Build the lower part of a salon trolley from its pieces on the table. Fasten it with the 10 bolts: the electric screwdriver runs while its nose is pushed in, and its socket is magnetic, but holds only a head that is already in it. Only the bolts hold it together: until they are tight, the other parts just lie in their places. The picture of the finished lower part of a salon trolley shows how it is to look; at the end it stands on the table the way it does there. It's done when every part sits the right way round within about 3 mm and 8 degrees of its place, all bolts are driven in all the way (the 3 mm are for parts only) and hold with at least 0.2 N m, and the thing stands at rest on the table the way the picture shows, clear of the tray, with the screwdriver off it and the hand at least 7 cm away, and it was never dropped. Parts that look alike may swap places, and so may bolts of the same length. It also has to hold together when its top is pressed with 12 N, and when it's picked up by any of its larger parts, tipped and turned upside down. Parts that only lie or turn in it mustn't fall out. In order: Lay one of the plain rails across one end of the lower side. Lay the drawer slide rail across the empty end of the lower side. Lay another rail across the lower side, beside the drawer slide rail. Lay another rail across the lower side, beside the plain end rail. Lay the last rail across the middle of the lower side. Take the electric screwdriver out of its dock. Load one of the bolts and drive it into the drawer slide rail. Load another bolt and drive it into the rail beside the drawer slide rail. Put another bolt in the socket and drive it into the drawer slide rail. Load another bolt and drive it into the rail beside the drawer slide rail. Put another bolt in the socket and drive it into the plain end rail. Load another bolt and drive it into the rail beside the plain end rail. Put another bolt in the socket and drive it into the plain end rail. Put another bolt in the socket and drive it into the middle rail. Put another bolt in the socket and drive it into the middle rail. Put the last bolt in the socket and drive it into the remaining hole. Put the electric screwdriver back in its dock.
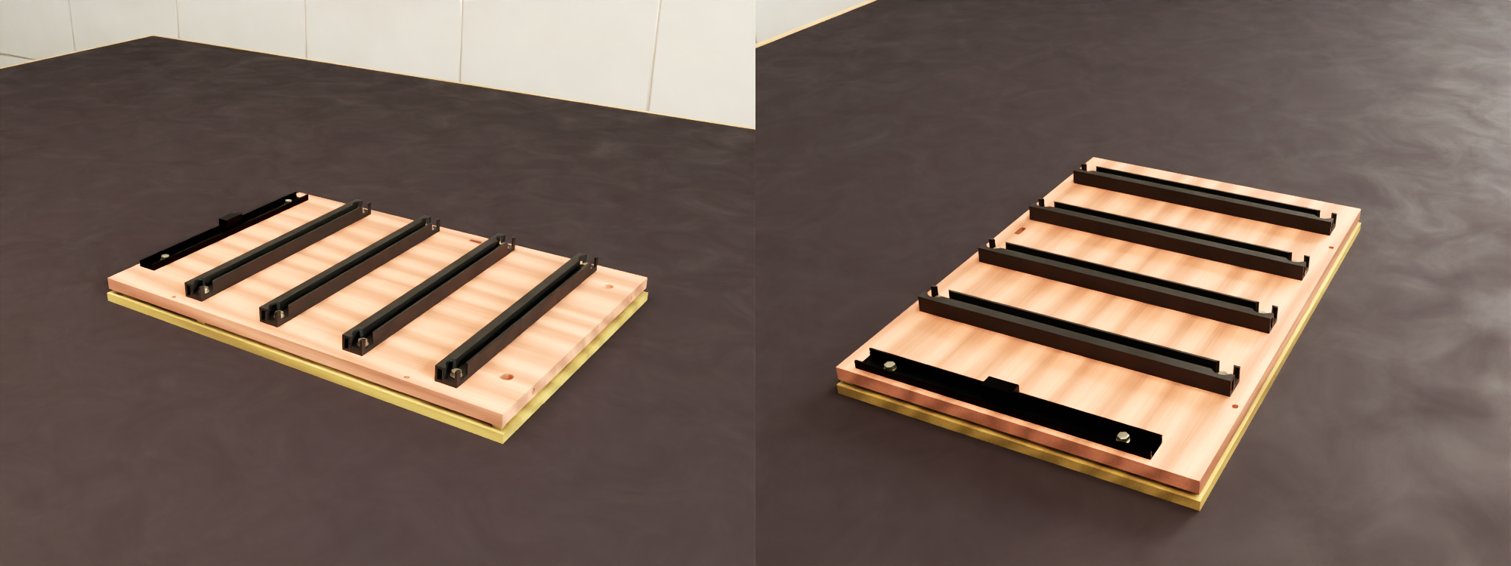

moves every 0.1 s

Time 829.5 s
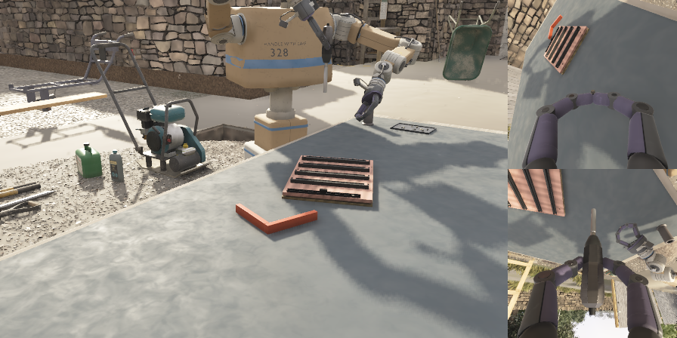C519 R557524612556583495510500600022t500481645i500520645e473480646 L593587637457554427454556569000t500508629i500495630e658538734

L451501474492483532500e470550490
L452499473493485534500
L454498473493487534500
L456499471493489534500
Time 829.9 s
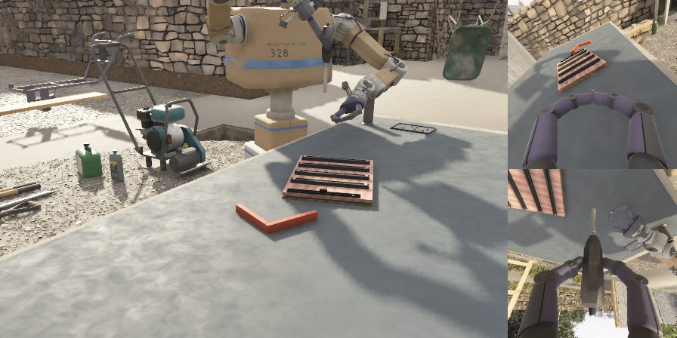C519 R557524612556583495509500600022t500481645i500520645e474480646 L574586625454525415420530552000t500508629i500495630e644558729

L458500472493491533500
L464499476494494529500e445528487
L502500501500500500500
hold
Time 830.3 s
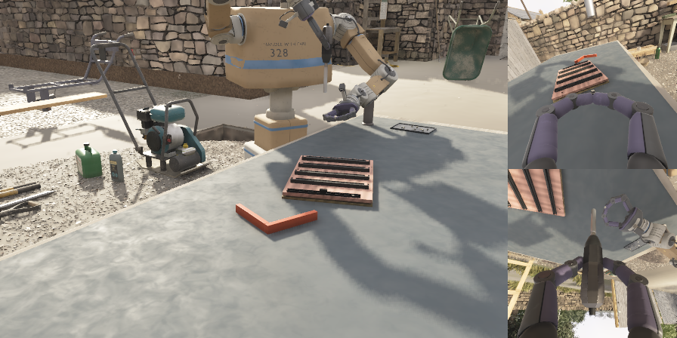C519 R557524612556583495509500600022t500481645i500520645e474480646 L569584620454515412415520548000t500508629i500495630e634565727

hold
hold
hold
hold
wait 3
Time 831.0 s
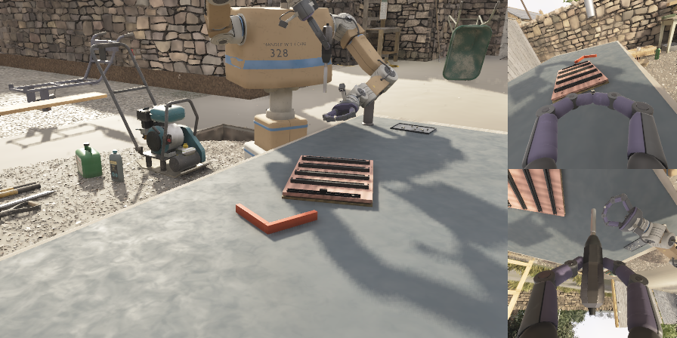C519 R557524612556582495509500600022t500481645i500520645e474480646 L569584620454515412414520548000t500508629i500495630e634565727

hold
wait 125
R500496502 L500497501
R500488502 L500489501
R500478503e508483511 L500478501
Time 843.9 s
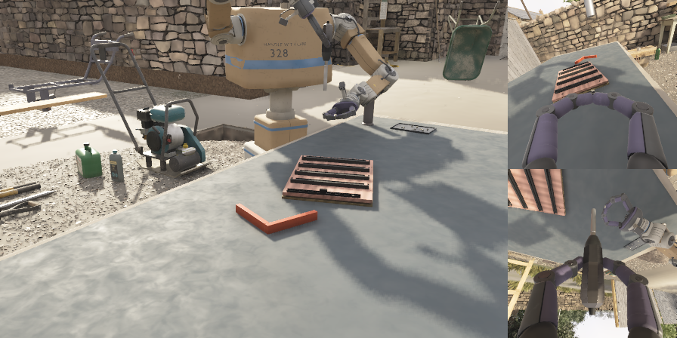C519 R557521612556583495509500600022t500481645i500520645e474479647 L569581620454515412414520548000t500508629i500495630e634565727

R500471503 L501471501
R500469502e517478518 L501470501
R501471501 L501472500
R501475501 L501476500
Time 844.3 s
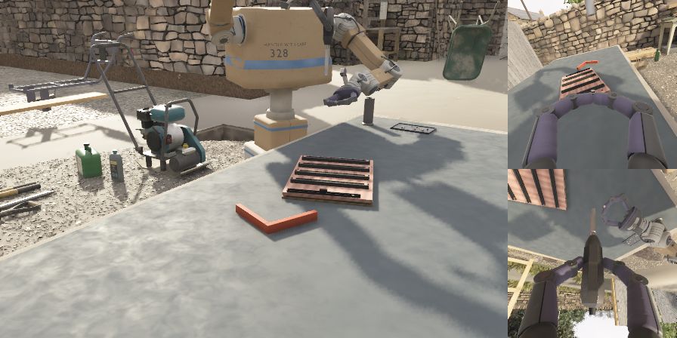C519 R557510612556583495509500600022t500481645i500520645e480470654 L569571620454515412414520548000t500508629i500495630e637561725

R500486501 L500485501
hold
hold
hold
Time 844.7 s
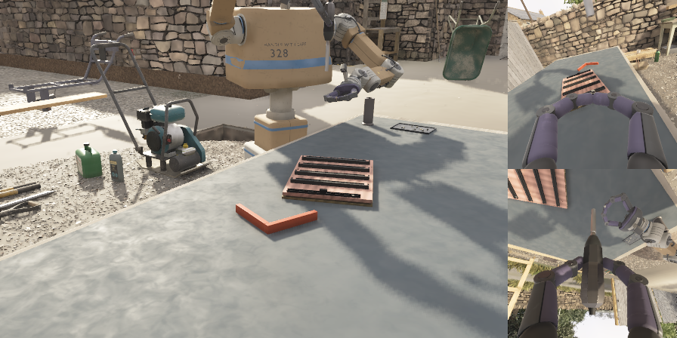C519 R558507612556583495509500600022t500481645i500520645e482468656 L569568620454515412414520548000t500507629i500495630e638559725

hold
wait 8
R499498502
R499492503 L502498502500501501500
R500485504e510493509 L504498503500502502500
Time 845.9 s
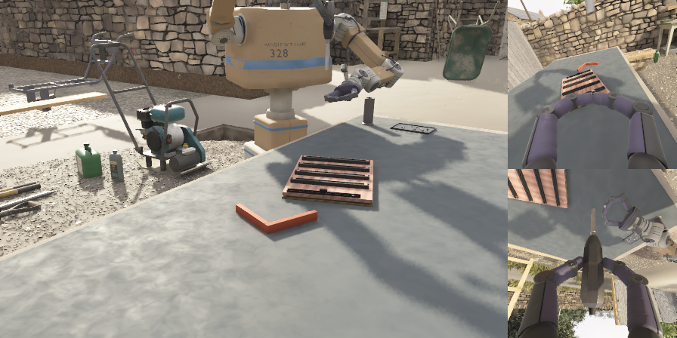C519 R557505612556582495509500600022t500481645i500520645e483468656 L570568620453514413415519549000t500507629i500495630e639559725

R510480509 L509496505499505506500
R521480514 L514494506499509510500
R533487516 L518490505500513514500e513491506
R537497515 L518486503500514516500
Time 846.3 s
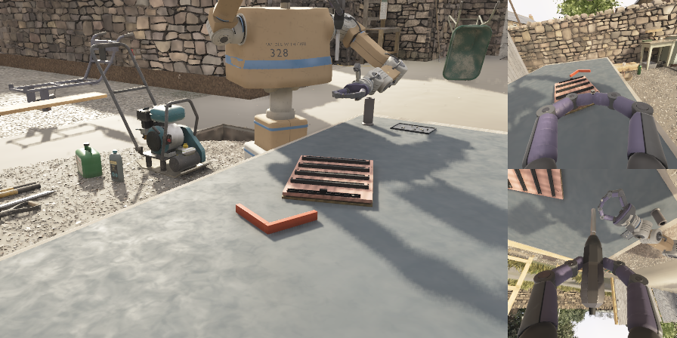C519 R568499617556583495509500600022t500481645i500520645e494465663 L575564621440505420420506560000t500507629i500495630e643557728

R529504513 L508486497500510511500
R519505511500500500500 L496489491500505505500
R508502507 L491492492
hold
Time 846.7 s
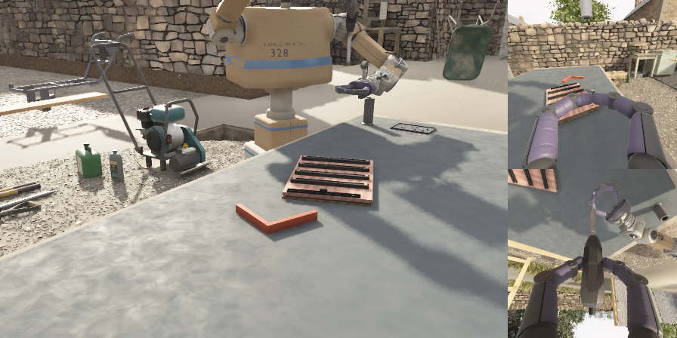C519 R576501620555583495509500600022t500481645i500520645e501467666 L575561619434500424424500566000t500507629i500495630e642555725

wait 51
Lt500497499
hold
hold
Lt500497498
Li500507495
hold
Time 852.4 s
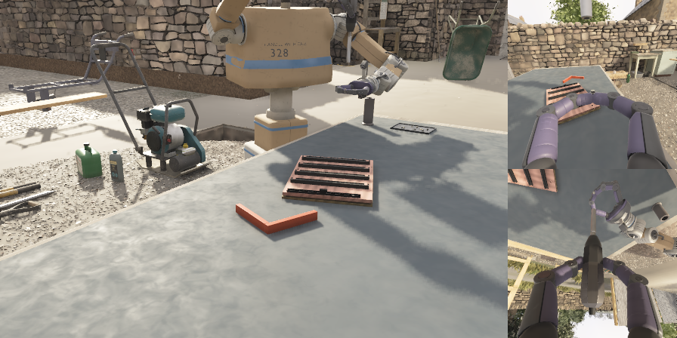C519 R576501620556583495509500600022t500481645i500520645e501467666 L575561619435501424424500565000t500507630i500495630e642555725

hold
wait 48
R498501502500501500500 L499498501500497500500
R497509502500504500500 L498499501500489500500
R496519503500507500500 L499499501500485500500
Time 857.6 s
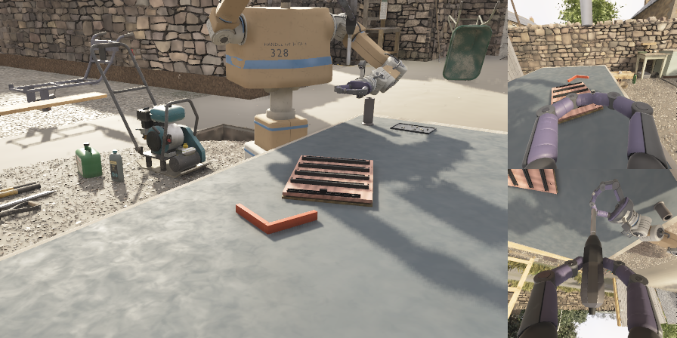C519 R576503620555583494512500599022t500481645i500520645e500467664 L575561619440501420420500560000t500507630i500495630e642557726

R495528505500510500500e471511473 L499499501500489500500
R495531505500511499500
R496526504500507499500
R497519503
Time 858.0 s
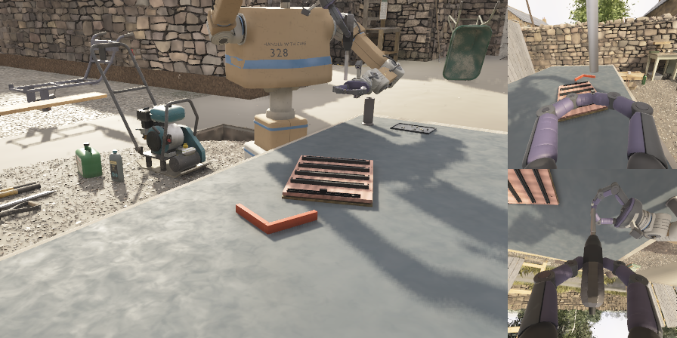C519 R574516621555583486525500597022t500481645i500520645e488473654 L575561618448501415415500552000t500507629i500495630e640560728

R499509502
R499502502500500500500
hold
hold
R499498501
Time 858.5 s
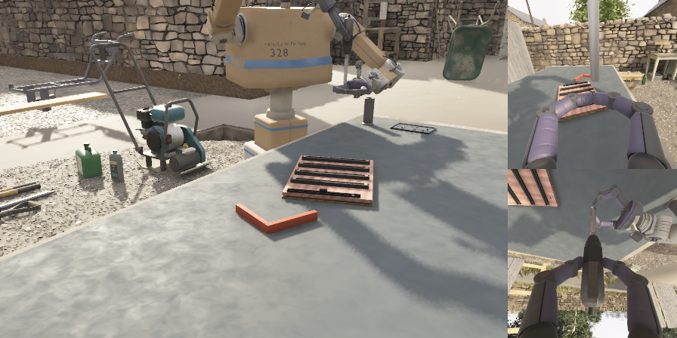C519 R574518621555583486525500597022t500481645i500520645e487474652 L575561619448501415415500552000t500507629i500495630e640560728

hold
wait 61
L499498502
L499495504
L499492505
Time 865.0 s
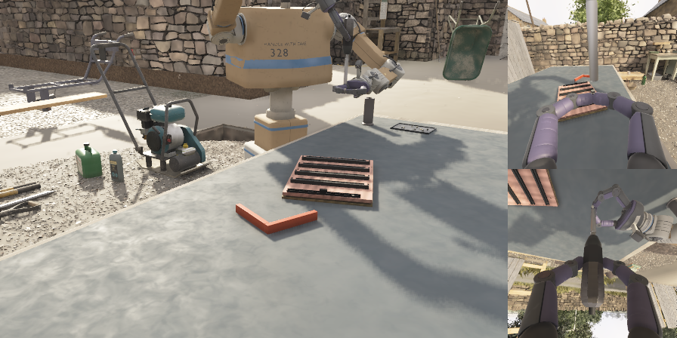C519 R574518621555583486525500597022t500481645i500520645e488474652 L575561619448501415415500552000t500507629i500495630e640560728

L499491504e505494498
L499492502
L500493501
L499494501
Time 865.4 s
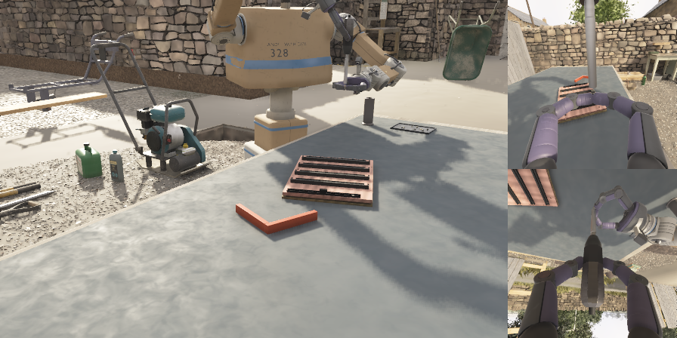C519 R574518621555583486525500597022t500481645i500520645e488474652 L575558620448501415415500552000t500507629i500495630e642558728

L499496501
L498497501
hold
hold
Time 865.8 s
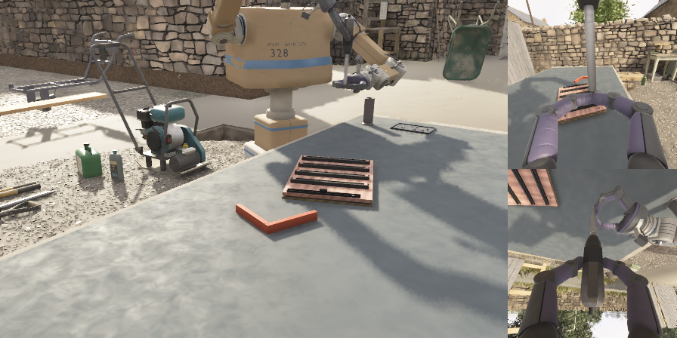C519 R574518621555583486525500597022t500481645i500520645e488474652 L575557620448501415415500552000t500507629i500495630e642558728

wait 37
L500499500
hold
hold
hold
hold
hold
hold
hold
hold
hold
hold
hold
hold
hold
hold
hold
hold
hold
hold
hold
hold
Ri500456474
hold
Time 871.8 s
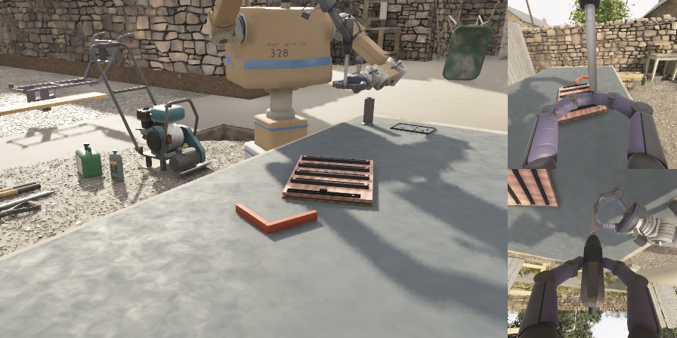C519 R574518621555583486525500597022t500481645i500520645e488474652 L575557619448501415415500552000t500507629i500495630e642558728

hold
Ri500455472
hold
hold
hold
hold
hold
hold
hold
hold
hold
hold
hold
hold
hold
hold
hold
hold
hold
hold
Rt500532483
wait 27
Rt500531483
hold
L500498500
L500498499
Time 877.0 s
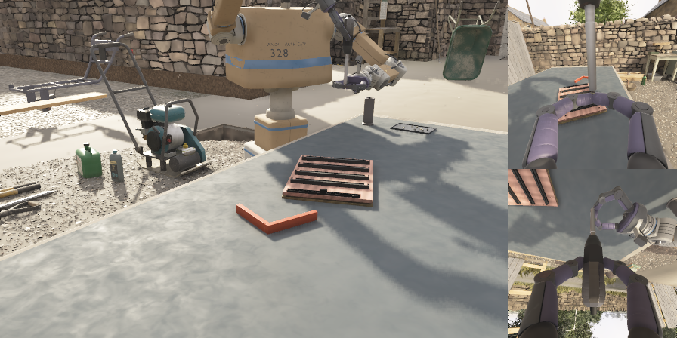C519 R574518621555583486525500597022t500482645i500521646e488474652 L575557619448501415415500552000t500507629i500495630e642558727

hold
hold
hold
hold
hold
hold
hold
hold
hold
hold
hold
hold
Ri500455471
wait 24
L499498501
L498498501
hold
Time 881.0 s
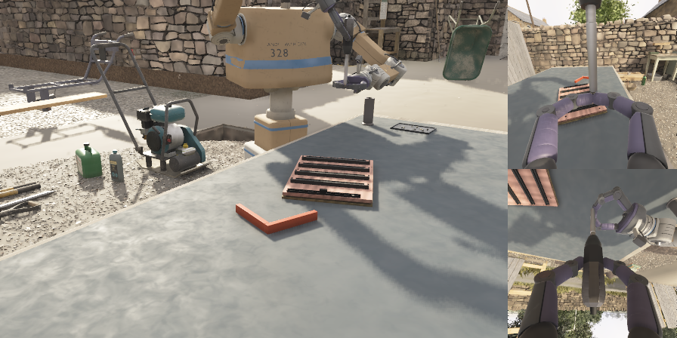C519 R574518621555583486525500597022t500482645i500521646e488474652 L575557619448501415415500552000t500507629i500495630e642558727

hold
hold
hold
hold
hold
hold
hold
hold
hold
hold
hold
hold
Ri500454471
hold
hold
hold
hold
hold
hold
hold
hold
hold
Rt500531484
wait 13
L499498501
L499495501
Ri500454470 L499493501
hold
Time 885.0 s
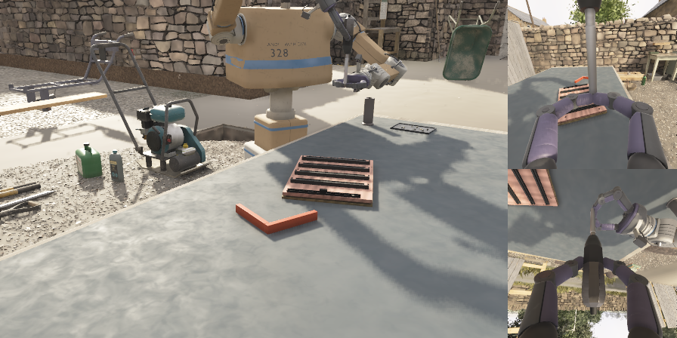C519 R574518621555583486525500597022t500482645i500521646e488474652 L575556619448501415415500552000t500507629i500495630e642557727

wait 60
Rt500530484
hold
hold
hold
hold
hold
hold
hold
hold
hold
hold
hold
hold
hold
hold
hold
hold
hold
Ri500454469
hold
hold
Ri500454470
hold
hold
Li500506496
hold
hold
hold
hold
hold
hold
hold
hold
hold
hold
hold
hold
hold
hold
hold
hold
hold
hold
hold
hold
hold
hold
hold
hold
hold
hold
hold
hold
hold
hold
hold
hold
hold
hold
hold
Rt500530485
hold
hold
hold
hold
hold
hold
hold
hold
hold
hold
hold
hold
hold
hold
hold
hold
hold
hold
hold
L500499501t500499499i500503498
Lt500501500i500499500
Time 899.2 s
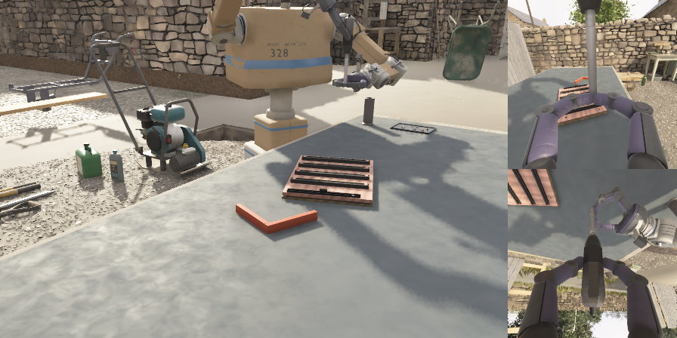C519 R574517621555583486525500597022t500482645i500520646e488474652 L575556619448501415415500552000t500508630i500495630e642557727

Lt500503500i500497500
L499499501t500505500i500495500
Ri500454469 L500500502t500508500i500492500
L500502503t500507500
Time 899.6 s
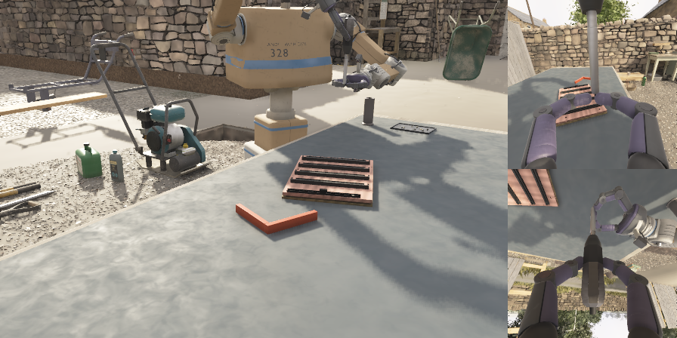C519 R574518621554583486525500597022t500481646i500520646e488474652 L575556619448500415415500552006t500513629i500490630e642558727

Rt500531484 L502503507t500506501
Ri500455470 L504504510t500499501i500499501
L507503514t500497500
L509501516
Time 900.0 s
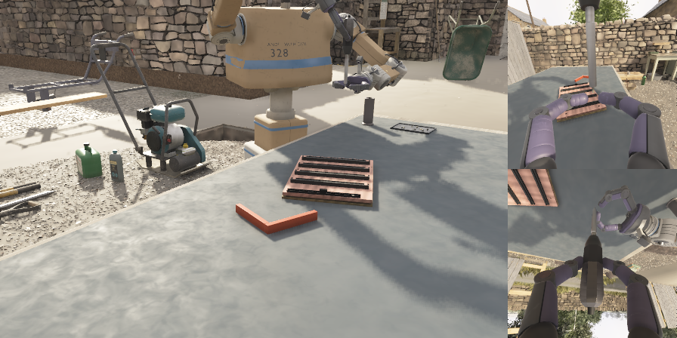C519 R574518621555583486525500597022t500481646i500520645e488474652 L577558623448501415415500552012t500515630i500487631e644559731

L515501519500501492500t500498500
L521503522501502481500
L529506527501505469500
L536509530501509461500e536452517
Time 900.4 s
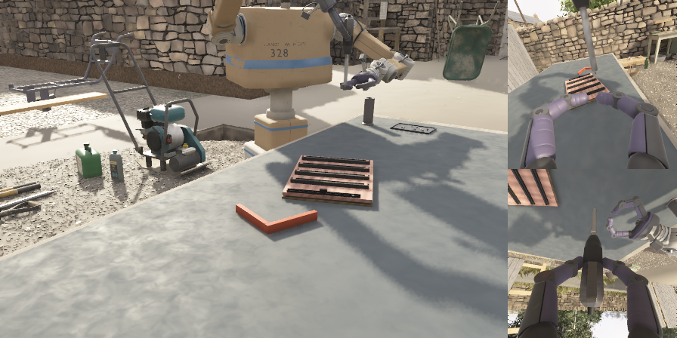C519 R574518621555583486525500597022t500481646i500520645e488474652 L585560632447514416419520555010t500514630i500487631e654551738

L541512531502513456500
L540513530503515456500
L540514530503519457500
L543514529504523458500
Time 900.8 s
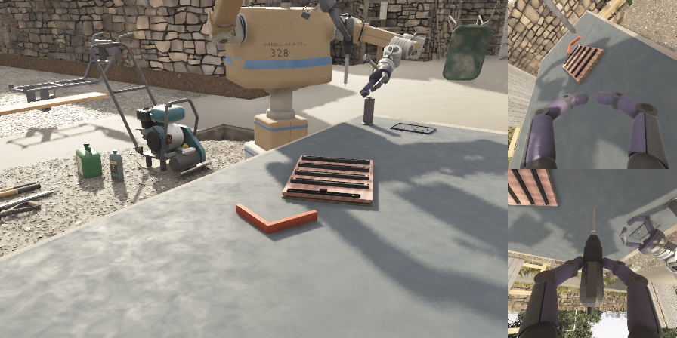C519 R574518621555583486525500597022t500481646i500520645e488474652 L603566645451548428458559568010t500513630i500487631e665532745

L544514530505526459500
L542514530506529461500
L541515530508531464500
L540515529509533467500e495470483
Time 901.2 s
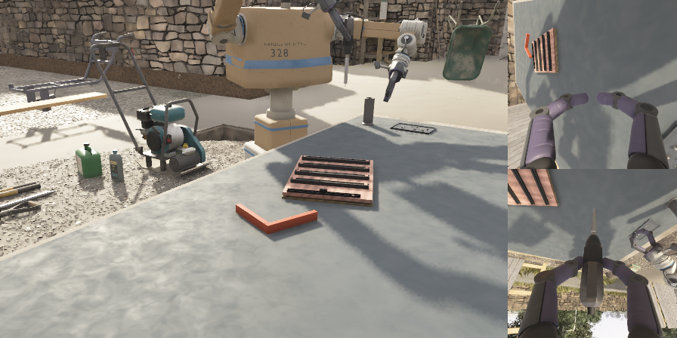C519 R575518621555583486525500597022t500481646i500520645e488474652 L621574658461577450522560576010t500513630i500487631e667519745

L540515528510536470500
L541515527511538472500e488470474
Re504504502 L541517528513539475500e484467471
L541518529515541477500e480465469
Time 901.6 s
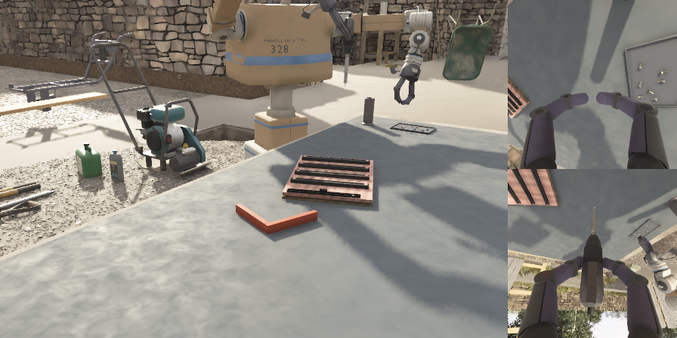C519 R575517621555583486525500597022t500481646i500520645e487473651 L638582670476595480577531555010t500513630i500487631e663507737

L541520530517541480500
L539515527517540484500
L532518524517536488500
Ri500455471 L525521518515529492500
